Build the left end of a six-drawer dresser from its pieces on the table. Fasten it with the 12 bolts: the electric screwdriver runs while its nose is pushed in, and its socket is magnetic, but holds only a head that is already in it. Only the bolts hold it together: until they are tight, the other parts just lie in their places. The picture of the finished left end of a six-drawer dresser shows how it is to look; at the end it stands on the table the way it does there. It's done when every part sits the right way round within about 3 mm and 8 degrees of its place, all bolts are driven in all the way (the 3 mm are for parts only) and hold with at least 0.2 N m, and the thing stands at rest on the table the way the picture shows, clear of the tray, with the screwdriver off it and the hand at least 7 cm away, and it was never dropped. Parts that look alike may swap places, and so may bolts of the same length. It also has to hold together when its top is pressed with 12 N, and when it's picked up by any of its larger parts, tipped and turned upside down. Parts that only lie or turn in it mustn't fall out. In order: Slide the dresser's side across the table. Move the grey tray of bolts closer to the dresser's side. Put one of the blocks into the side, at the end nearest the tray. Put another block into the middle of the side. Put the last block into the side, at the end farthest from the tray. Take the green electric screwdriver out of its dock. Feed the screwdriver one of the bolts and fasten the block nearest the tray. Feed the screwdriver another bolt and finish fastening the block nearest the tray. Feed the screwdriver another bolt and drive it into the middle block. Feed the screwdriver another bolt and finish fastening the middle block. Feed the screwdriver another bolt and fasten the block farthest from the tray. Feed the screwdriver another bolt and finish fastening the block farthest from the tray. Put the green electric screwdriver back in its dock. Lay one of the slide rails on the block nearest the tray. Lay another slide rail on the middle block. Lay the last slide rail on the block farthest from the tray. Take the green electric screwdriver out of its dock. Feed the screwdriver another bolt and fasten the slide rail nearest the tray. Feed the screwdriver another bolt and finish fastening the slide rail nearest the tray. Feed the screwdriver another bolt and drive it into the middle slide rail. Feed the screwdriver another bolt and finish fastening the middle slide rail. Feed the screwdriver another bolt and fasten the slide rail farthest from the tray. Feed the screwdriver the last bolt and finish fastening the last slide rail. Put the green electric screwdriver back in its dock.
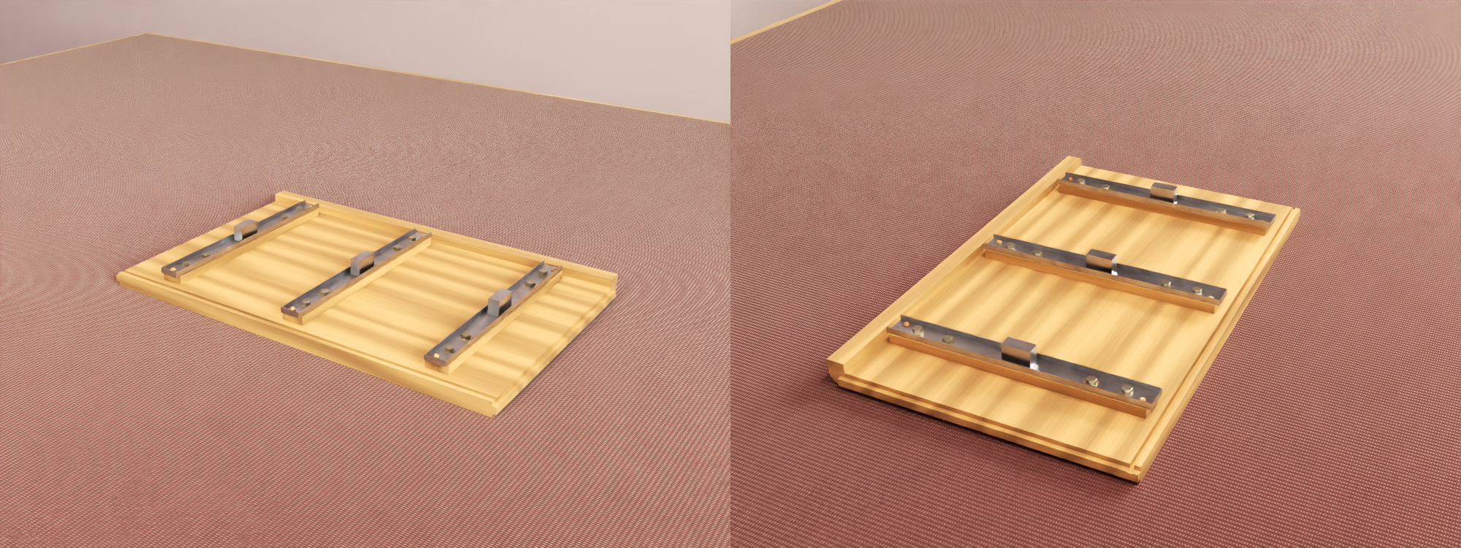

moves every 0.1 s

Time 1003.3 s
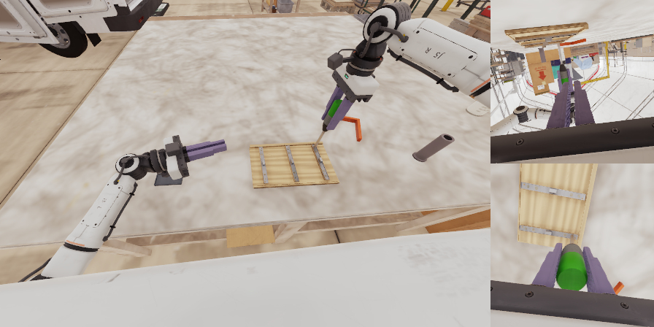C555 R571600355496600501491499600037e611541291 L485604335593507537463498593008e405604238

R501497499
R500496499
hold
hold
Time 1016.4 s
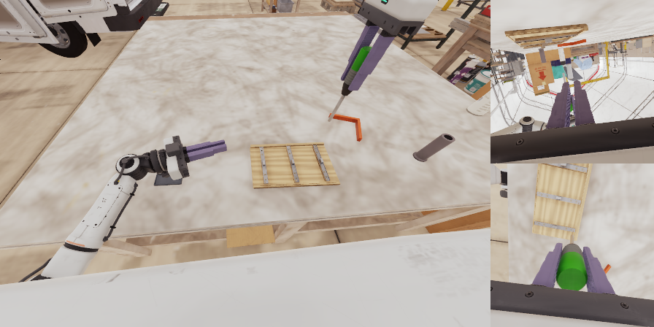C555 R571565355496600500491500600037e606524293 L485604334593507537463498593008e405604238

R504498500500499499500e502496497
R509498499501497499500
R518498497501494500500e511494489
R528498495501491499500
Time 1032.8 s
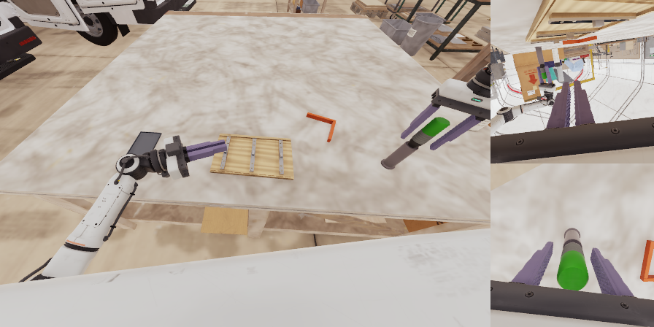C555 R639603337497600497419499558070e631537263 L485603334593506537463499593008e405604238

R500497500
R499493500
R499486499
R500478500
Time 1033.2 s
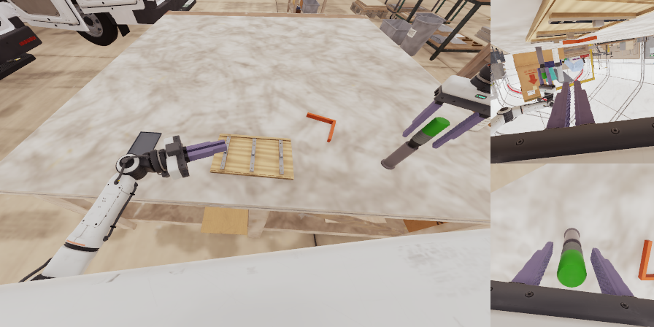C555 R638599337497600498419499558070e631537263 L485603334593506537463499593008e405604238

R501471500
R501466500
R500463500
R500463500
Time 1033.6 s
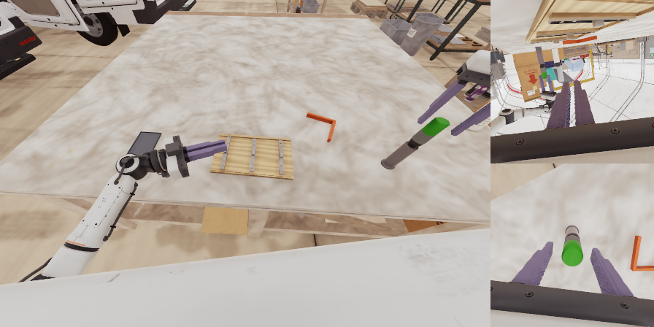C555 R639585337497600498419499558070e630533265 L485603334593506537463499593008e405604238

R500468500
R500474500e496489505
R500482500
R500488499
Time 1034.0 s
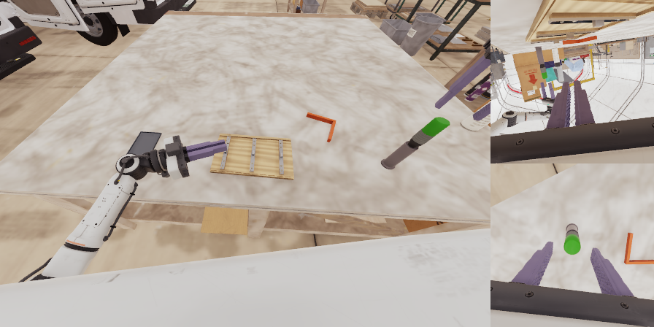C555 R639573337497600498419499558070e629529268 L485603334593506537463499593008e405604238

R500494500
hold
hold
hold
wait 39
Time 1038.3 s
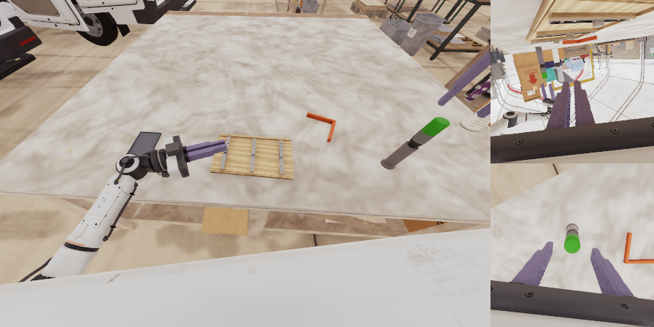C555 R639571337497600497419499558070e628529268 L485603334593506537463499593008e405604238

L500498500500500500540
L498494499500500500540
L495489498500500500540
L493483498500500500540
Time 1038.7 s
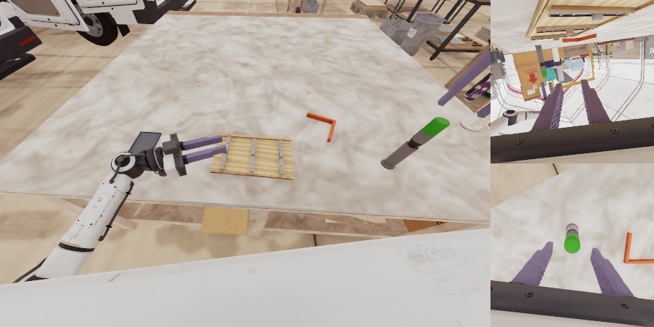C555 R639571337497600497419499558070e628529268 L483600334593506537463499593044e404603238

L491479498500500500540
L490478497500500500540
L491480497500500500540
L495485498500500500540
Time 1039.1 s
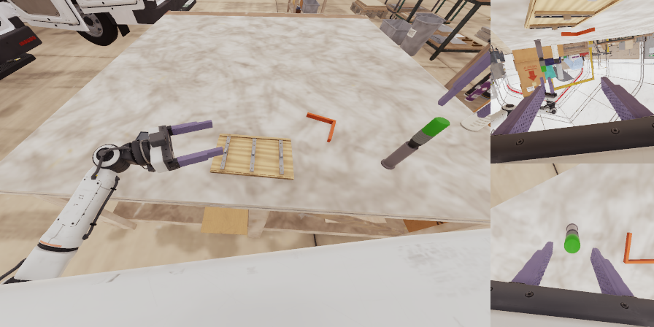C555 R639571337497600497419499558070e628529268 L480591333593507537463499593115e399600238

L498491498500500500523
hold
hold
hold
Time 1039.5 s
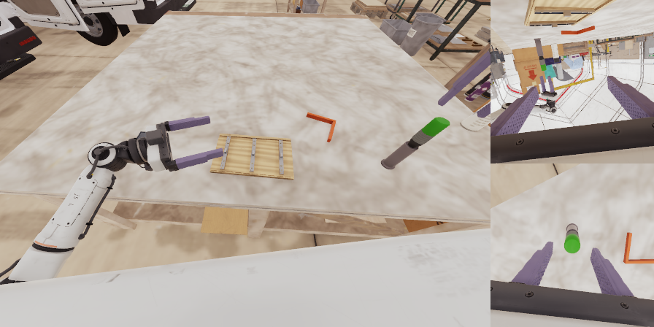C555 R639571337497600497419499558070e628529268 L479589332593507537463499593128e397599238

hold
hold
hold
hold
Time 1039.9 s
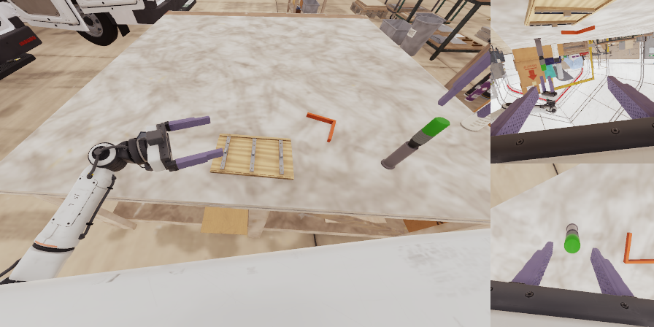C555 R639571337497600497419499558070e628529268 L479589332593507537463499593128e398599238

hold
hold
hold
hold
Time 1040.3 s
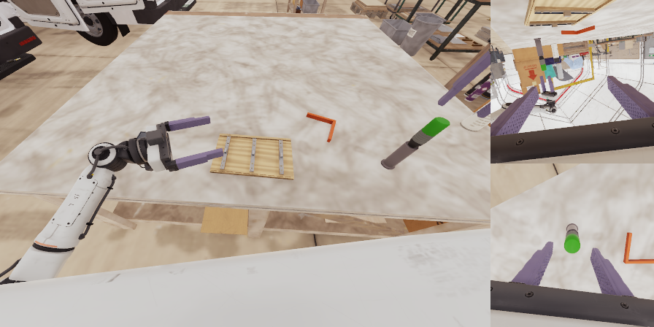C555 R639571337497600497419499558070e628529268 L479589332593507537463499593128e398599238

done
